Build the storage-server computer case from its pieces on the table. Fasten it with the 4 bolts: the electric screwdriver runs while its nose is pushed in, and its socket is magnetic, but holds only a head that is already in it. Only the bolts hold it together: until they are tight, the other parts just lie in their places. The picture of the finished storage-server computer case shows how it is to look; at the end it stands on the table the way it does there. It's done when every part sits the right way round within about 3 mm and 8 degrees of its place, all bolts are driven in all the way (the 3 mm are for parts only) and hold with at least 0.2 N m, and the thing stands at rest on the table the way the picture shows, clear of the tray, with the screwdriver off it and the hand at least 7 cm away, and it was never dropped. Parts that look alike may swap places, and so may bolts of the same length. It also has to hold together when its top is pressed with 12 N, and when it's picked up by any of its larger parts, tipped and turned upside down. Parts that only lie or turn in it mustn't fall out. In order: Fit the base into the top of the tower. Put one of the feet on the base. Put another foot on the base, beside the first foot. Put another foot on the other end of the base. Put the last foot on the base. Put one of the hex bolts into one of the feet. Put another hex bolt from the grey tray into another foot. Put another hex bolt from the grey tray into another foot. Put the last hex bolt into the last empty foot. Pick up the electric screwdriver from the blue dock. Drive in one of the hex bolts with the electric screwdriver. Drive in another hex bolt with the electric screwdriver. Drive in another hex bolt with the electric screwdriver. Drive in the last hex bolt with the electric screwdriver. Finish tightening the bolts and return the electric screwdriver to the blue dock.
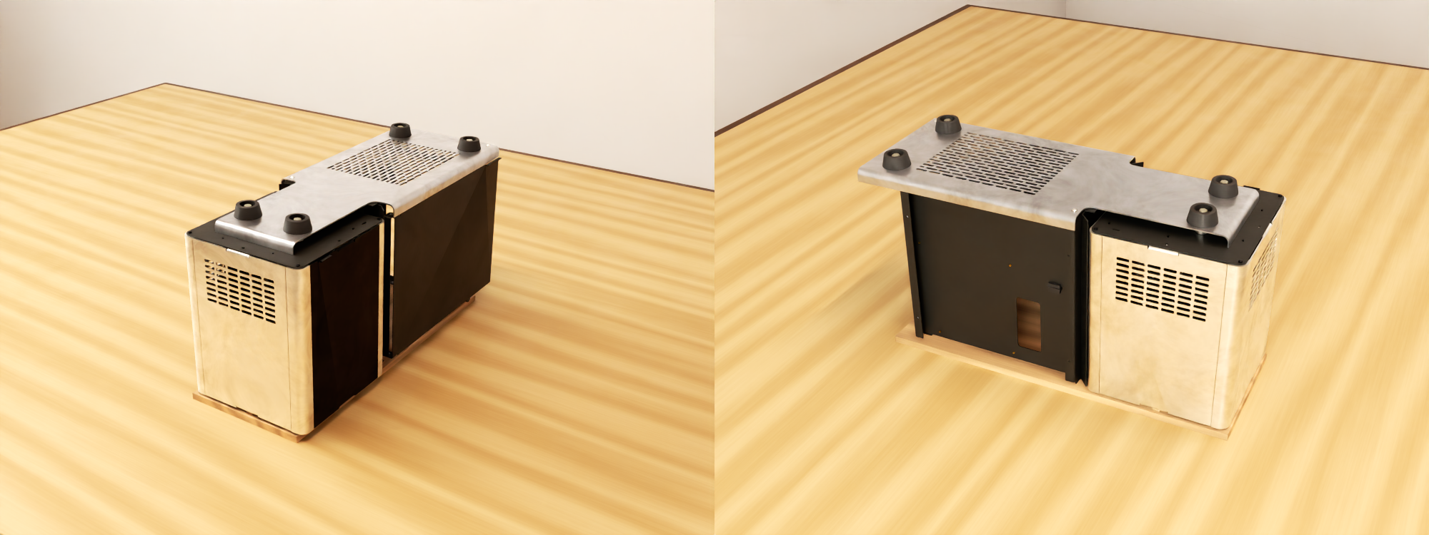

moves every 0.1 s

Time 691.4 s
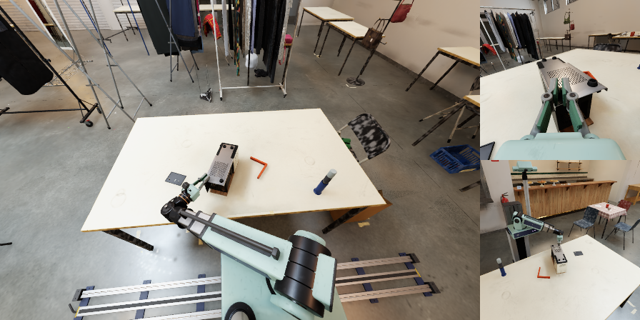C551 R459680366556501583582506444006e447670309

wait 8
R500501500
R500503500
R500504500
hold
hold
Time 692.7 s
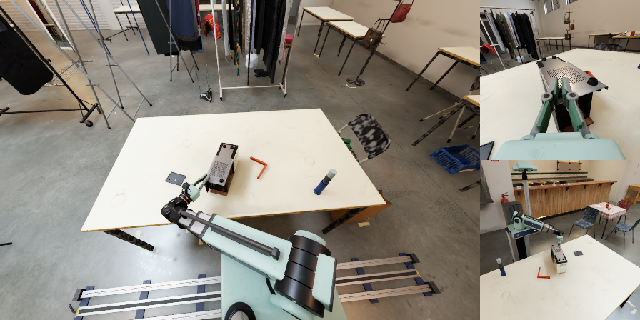C551 R459681366556501583582506444006e447671309

hold
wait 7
R500500500500500500514
R500500500500500500508
hold
hold
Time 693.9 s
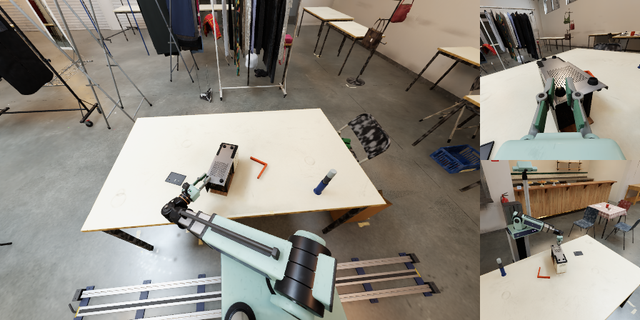C551 R459681366556501583582506444014e447671309

hold
hold
R500500500500500500522
R500499500
R500496499
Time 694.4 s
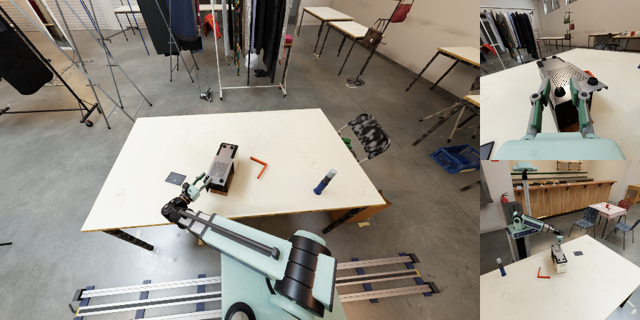C551 R459681366556501583582506444035e447671309

R499492498
R499490498
R498490497
R498492498
R499494498
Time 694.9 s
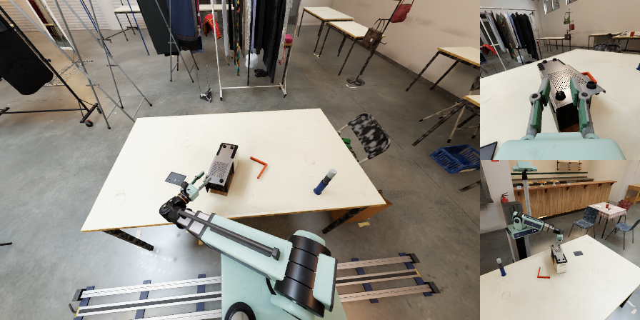C551 R459677366556501583582506444036e447668309

hold
hold
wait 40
R500499500
R499497500
R498492501
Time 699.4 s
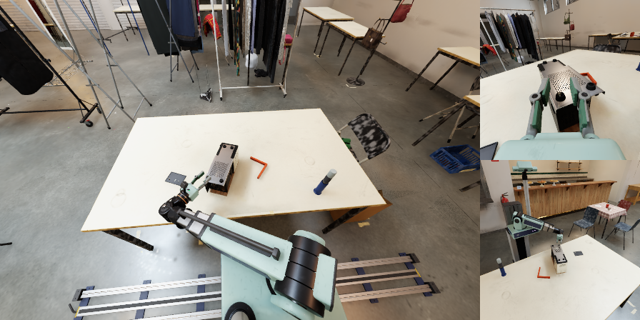C551 R459677365556501583582506444036e447667308

R494483503498500501500
R490476506494500504506
R483476510487500508500
R476483514481500512500
R468497518477501515500
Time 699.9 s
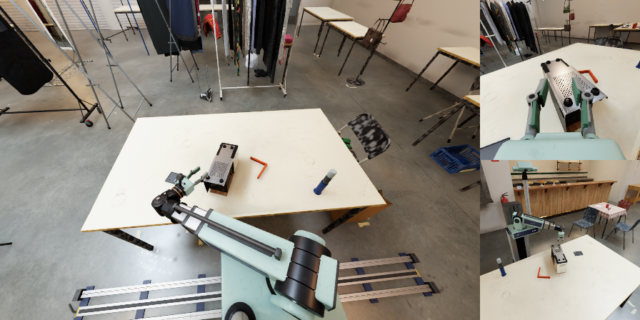C551 R454669368556514581582505443042e443655311

R461509521476501516500
R456518523475501517500
R454524523476501517500
R454528523476500517500
R454531522476500516500
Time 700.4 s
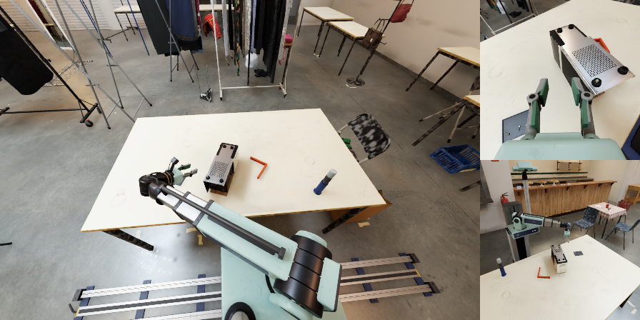C551 R438676376550552569580503440042e430643325

R454531520477501516500
R454531519477501516500
R454530518477501516500
R454530519476501516500
R455532518476501517500
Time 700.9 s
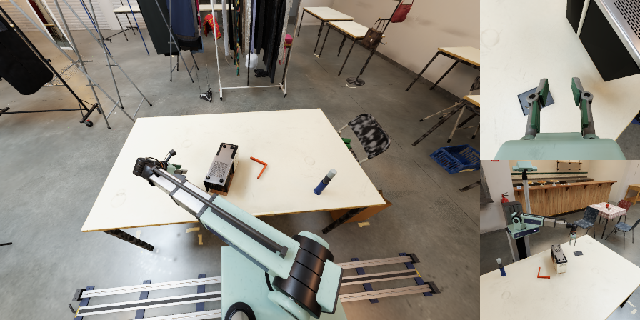C551 R419688384537580548579500438042e418640343

R456534516476501517500
R459537515476502517500
R464540513477501516500
R472543511481501514500
R480542508486501511500
